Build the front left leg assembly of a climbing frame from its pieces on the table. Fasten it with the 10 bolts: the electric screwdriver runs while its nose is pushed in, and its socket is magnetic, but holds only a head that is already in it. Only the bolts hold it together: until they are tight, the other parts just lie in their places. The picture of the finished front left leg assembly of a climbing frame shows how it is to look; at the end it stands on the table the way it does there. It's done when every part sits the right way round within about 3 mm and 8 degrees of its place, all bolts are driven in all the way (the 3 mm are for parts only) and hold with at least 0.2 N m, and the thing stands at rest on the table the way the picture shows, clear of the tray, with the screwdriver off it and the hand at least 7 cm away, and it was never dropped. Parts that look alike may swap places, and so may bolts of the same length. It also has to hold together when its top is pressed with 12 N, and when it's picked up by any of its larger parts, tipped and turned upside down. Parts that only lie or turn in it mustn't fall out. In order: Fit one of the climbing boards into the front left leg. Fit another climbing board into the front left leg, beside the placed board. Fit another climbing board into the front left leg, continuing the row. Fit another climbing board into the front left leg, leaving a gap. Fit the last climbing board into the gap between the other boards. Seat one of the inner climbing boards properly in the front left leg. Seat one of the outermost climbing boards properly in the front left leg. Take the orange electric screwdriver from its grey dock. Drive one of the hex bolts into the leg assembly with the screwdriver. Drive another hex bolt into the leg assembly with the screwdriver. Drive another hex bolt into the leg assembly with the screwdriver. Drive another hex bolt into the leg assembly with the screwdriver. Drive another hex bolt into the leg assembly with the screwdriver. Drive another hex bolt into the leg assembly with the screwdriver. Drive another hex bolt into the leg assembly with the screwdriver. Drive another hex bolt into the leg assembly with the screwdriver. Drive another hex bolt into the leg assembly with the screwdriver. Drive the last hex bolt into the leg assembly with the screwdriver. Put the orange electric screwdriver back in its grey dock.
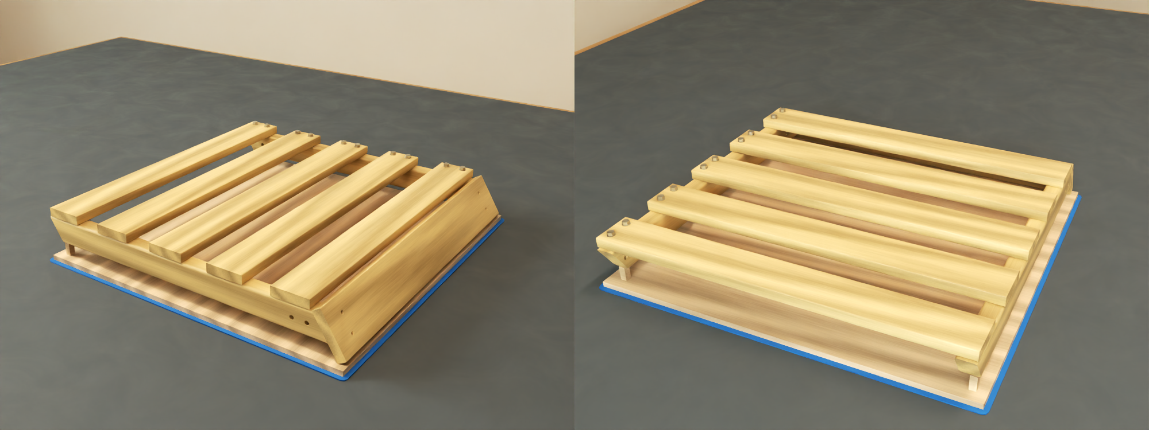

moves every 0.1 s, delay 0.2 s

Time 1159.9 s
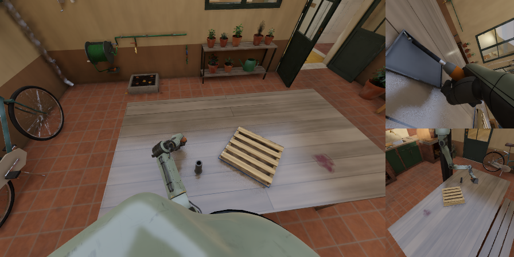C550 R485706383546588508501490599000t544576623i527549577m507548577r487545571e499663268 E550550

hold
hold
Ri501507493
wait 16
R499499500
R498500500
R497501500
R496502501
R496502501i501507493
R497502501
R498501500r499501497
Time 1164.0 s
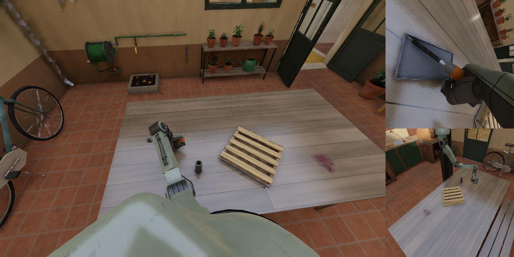C550 R480706373534582454529538588000t544576623i527549577m507548577r487545571e489651291 E550550

R497496498495502500500
R497497499
R497497500
R497496500r499501498
hold
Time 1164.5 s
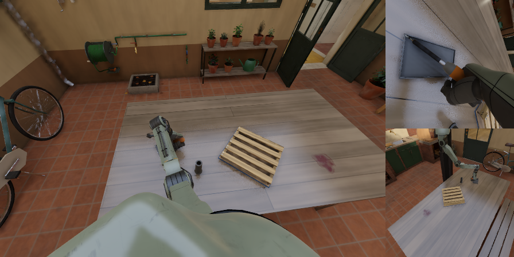C550 R479704371530576442534548581000t544576623i527549578m507548577r487545571e488646298 E550550

R498497500
R499497500
R500496500
R502494500
R505492499
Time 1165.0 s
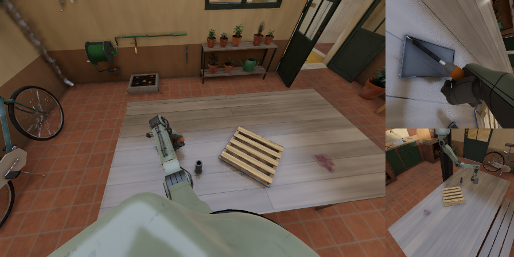C550 R479703371531576442534548581000t544576623i527549577m507548577r486545571e488646298 E550550

R507491499r500502498
R506492499
R504495500
hold
hold
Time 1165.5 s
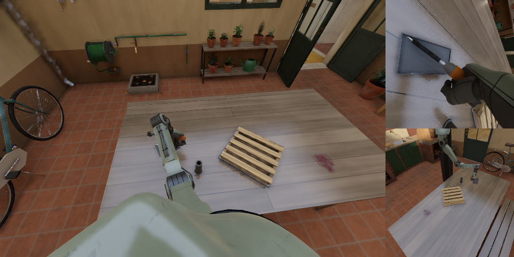C550 R482699371531576443534548581000t544576623i527549577m507548577r486545571e489647298 E550550

hold
hold
Rr501502497
hold
hold
hold
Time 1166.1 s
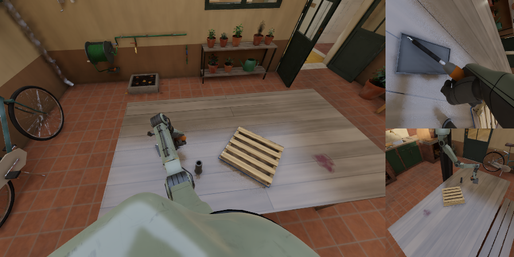C550 R482699371531576442534548581000t544576623i527549577m507548577r487545571e489647298 E550550

hold
Rr499502498
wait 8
Ri500507493
hold
hold
hold
Rr500501497
Ri501507493
hold
hold
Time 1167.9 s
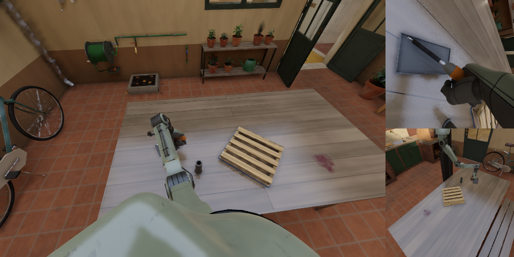C550 R482699371531576442534548581000t544576623i527549577m507548577r487545571e489647298 E550550

hold
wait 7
Rr500502498
hold
hold
hold
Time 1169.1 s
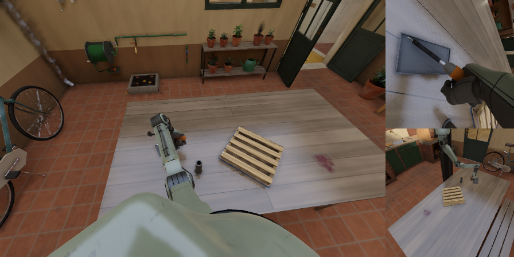C550 R482699371531576442534548581000t544576623i527549577m507548577r487545571e489647298 E550550

hold
hold
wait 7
R504497501501499499500
R509495503502498498500
R517493506502497497500
